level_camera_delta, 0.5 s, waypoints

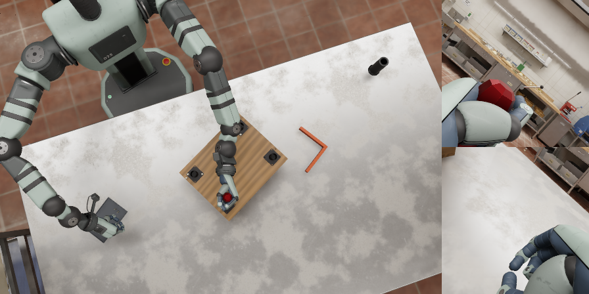R -375 1343 -71, 25 94 23, 68 0 -73, 0, tips 15 31 90, 15 48 92, 5 36 62, -8 34 55. L -14 1126 -25, -60 -9 -80, -80 7 59, 0, tips 31 -55 86, 16 -29 61, 5 -28 60, -8 -25 56. Base. Camera 1418, 0 99 15, 100 0 0

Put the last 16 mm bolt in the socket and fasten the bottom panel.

R393532478515498498500t500500500i500499500m500500500r500501499 L501507500500500501500t498495497i502492485m499490489r499490488 B500500500
